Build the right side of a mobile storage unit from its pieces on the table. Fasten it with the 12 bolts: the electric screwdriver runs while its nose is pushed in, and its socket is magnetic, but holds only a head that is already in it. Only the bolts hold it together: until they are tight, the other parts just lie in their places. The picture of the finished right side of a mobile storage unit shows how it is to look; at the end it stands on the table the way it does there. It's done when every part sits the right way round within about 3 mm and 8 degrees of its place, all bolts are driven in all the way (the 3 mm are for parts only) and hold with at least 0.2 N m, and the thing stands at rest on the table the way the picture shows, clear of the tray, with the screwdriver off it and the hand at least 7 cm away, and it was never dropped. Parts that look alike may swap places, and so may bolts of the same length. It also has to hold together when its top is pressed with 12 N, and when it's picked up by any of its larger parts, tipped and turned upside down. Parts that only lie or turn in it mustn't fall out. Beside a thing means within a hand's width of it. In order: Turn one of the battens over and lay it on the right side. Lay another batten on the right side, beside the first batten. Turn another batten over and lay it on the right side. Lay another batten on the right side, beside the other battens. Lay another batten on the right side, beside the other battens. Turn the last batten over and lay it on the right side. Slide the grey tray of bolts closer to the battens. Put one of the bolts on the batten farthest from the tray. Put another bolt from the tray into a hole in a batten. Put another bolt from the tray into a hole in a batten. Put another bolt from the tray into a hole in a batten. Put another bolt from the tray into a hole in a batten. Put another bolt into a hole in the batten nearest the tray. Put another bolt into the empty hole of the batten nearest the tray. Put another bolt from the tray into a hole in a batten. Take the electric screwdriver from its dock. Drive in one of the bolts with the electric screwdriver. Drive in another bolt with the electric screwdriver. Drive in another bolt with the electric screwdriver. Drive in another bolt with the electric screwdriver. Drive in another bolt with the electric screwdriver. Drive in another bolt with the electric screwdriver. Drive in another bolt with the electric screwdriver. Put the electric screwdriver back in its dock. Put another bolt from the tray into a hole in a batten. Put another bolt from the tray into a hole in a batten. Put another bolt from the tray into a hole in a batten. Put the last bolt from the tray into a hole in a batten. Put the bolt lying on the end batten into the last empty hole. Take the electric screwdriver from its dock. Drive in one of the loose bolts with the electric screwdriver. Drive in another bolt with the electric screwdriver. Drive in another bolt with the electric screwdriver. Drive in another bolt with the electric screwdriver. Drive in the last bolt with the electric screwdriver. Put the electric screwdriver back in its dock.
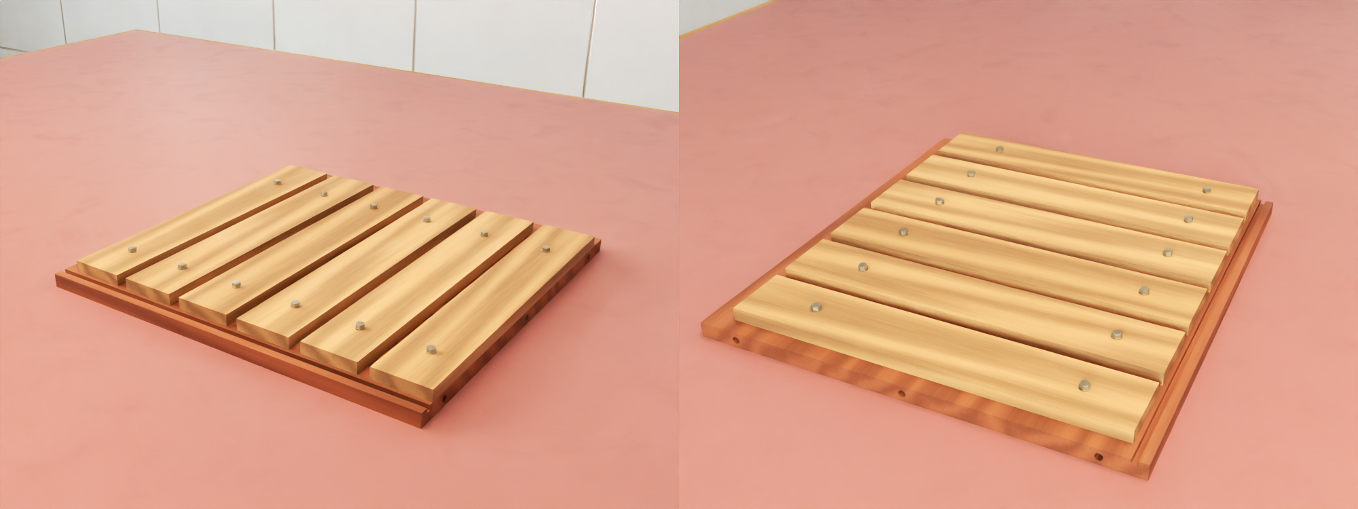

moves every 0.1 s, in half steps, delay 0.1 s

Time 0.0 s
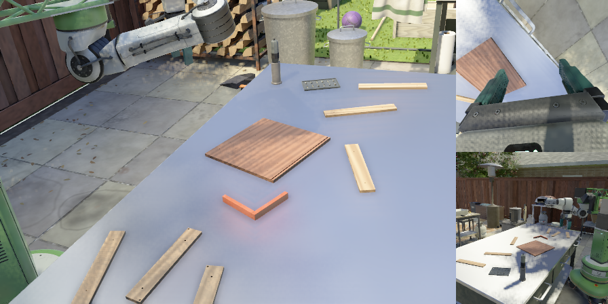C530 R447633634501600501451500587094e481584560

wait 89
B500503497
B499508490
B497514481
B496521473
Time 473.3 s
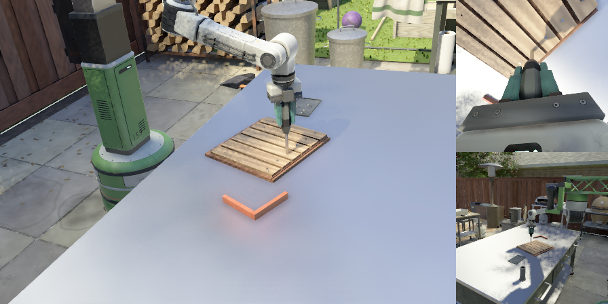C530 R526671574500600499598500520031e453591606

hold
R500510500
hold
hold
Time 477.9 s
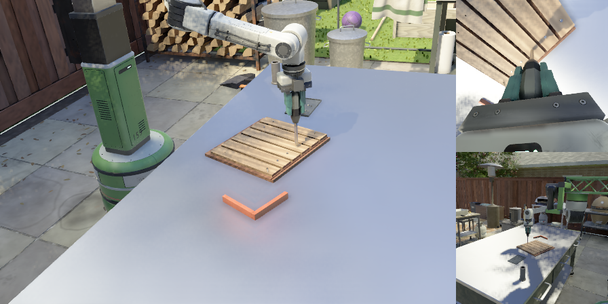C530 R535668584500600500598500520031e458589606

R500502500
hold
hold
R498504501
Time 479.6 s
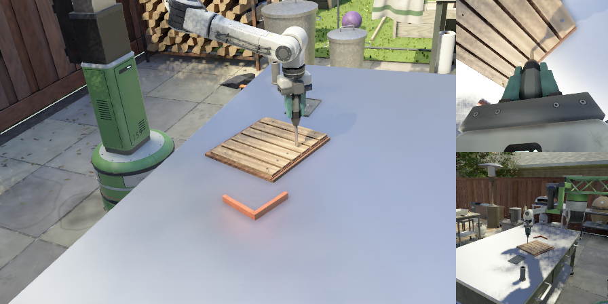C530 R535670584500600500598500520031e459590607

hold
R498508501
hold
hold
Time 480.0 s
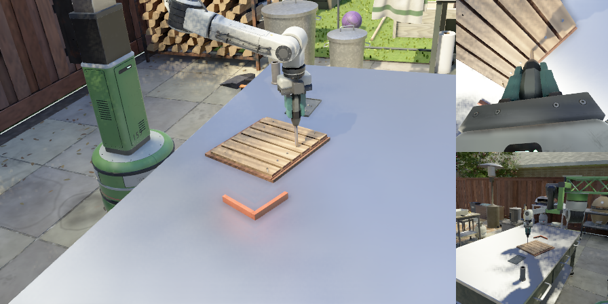C530 R535670584500600499598500520031e459590607

R500508500
hold
hold
hold
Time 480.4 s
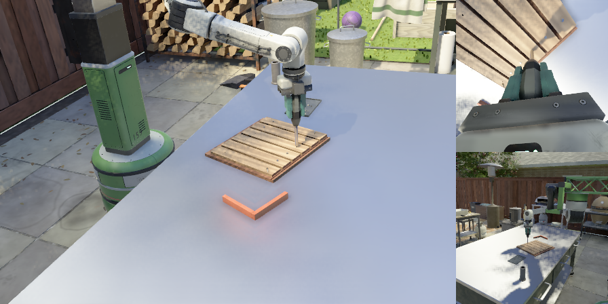C530 R535670584500600500598500520031e459590607

hold
R498508501
hold
hold
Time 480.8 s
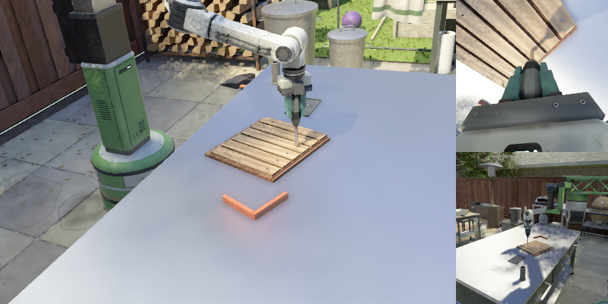C530 R535670584500600500598500520031e459590607

R498508501
hold
hold
R498508501
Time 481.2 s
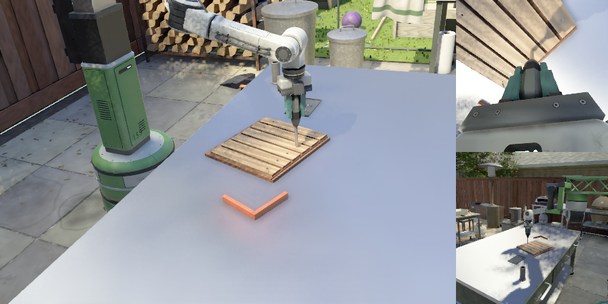C530 R535671584500600499598500520031e459590606

hold
hold
R499508503
hold
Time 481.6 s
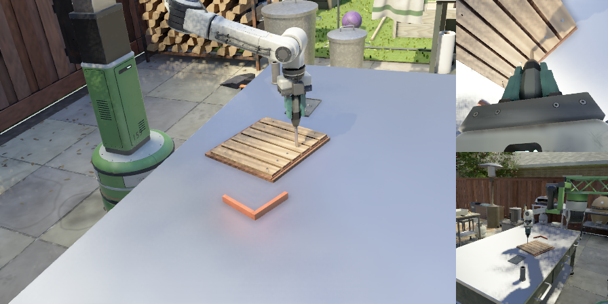C530 R535671584500600499598500520031e459590606

hold
R500508500
hold
hold
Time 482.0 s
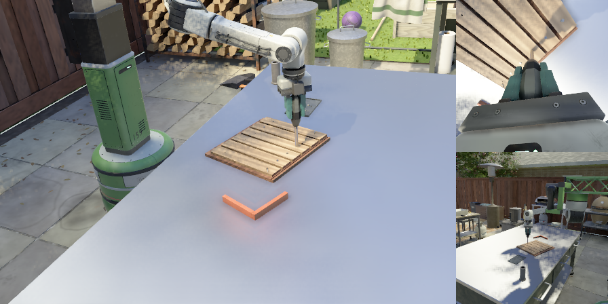C530 R535671584500600499598500520031e459590607

hold
R498508501
hold
hold
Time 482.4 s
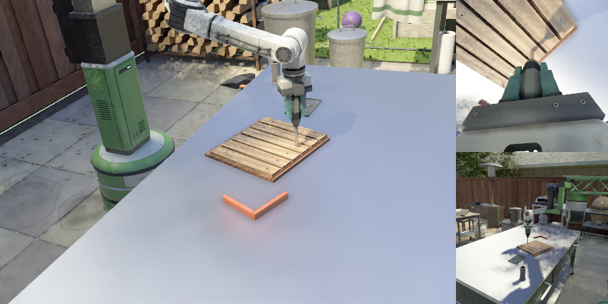C530 R535671584500600499598500520031e459590607

R500508500
hold
hold
hold
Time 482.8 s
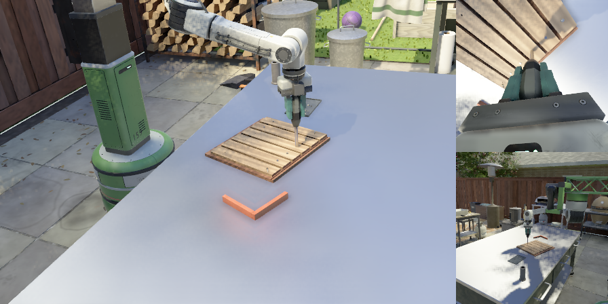C530 R535671584500600500598500520031e459591607

R499508503
hold
R500508500
R500508500
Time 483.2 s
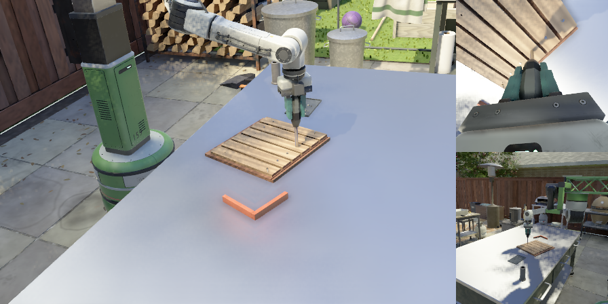C530 R535671584500600499598500520031e459590607

hold
hold
hold
hold
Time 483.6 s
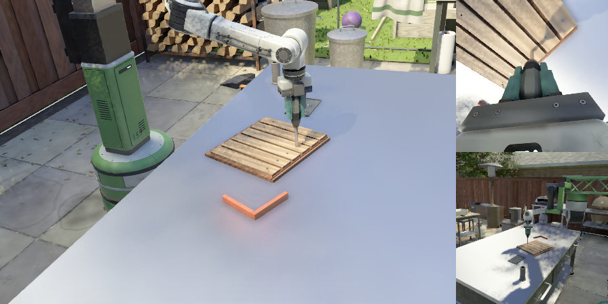C530 R535671584500600500598500520031e459591607

hold
hold
hold
hold
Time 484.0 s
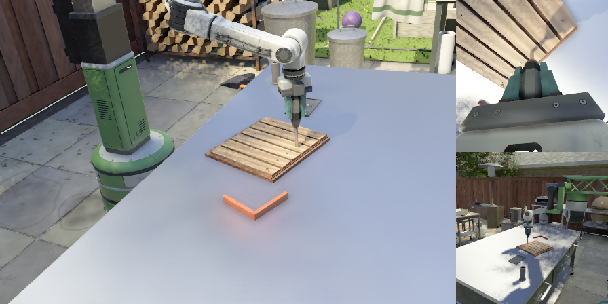C530 R535671584500600500598500520031e459591607

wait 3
R498494501
R498476501
R500468500
R501466502
R512480514
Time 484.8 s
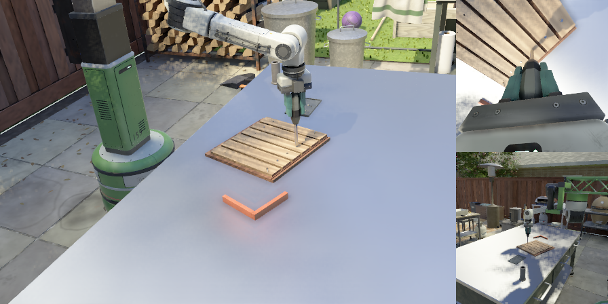C530 R535668584500600499598500520031e458589606

R528490528
R538498539
R538502539
R526506529
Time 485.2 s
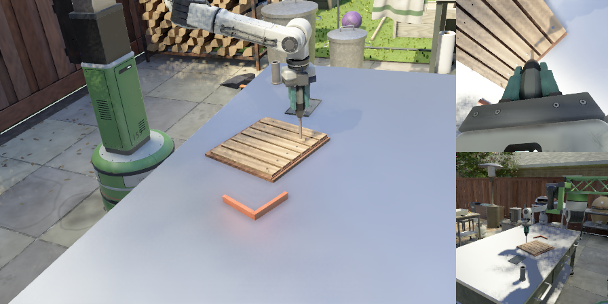C530 R540665589500600500598500520031e462587607

R516510519
R506510508
hold
hold
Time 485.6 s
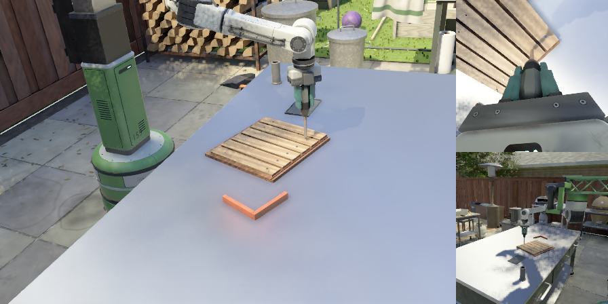C530 R544668593500600500598500520031e465588608

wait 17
R500500500
R500502500
R498502501
R498502501
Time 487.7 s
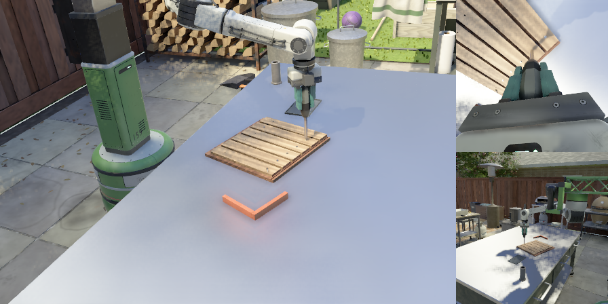C530 R544668593500600500598500520031e465589608

hold
R500500500
R500502500
R500506500
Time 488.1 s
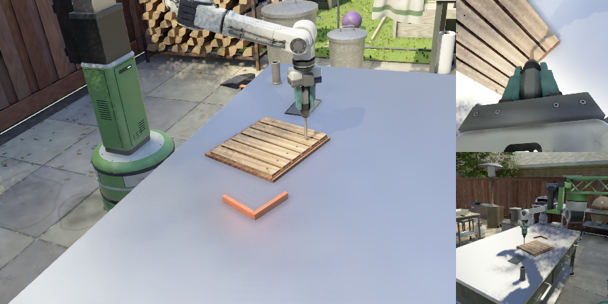C530 R544669593500600500598500520031e465589608

R498510501
R500510500
R500510500
R500512500
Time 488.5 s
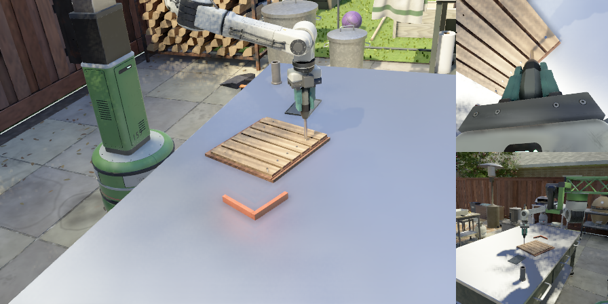C530 R544670593500600500598500520031e466589608

hold
hold
hold
hold
